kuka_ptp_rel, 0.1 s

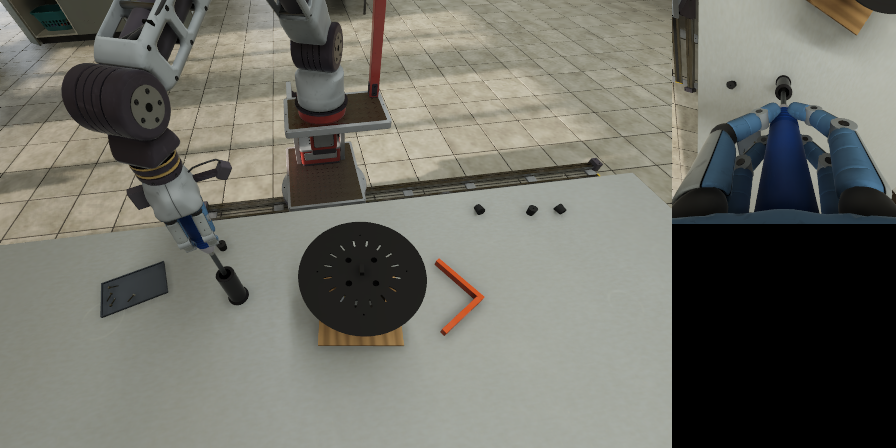R joints 24 37 77 -1 64 -44, 889 -266 242, 2 -1 -100, 94 35 1, 7, tips 18 -11 145, 18 12 145, -18 6 145, -18 -6 146. Torso joints 380. Base. Camera 1235 -56 672, -62 6 -78, 13 99 -3

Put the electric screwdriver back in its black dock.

PTP_REL {A1 -0.01, A2 0.50, A3 0.78, A4 -0.01, A5 -1.29, A6 0.02}
GRIP(0.0)
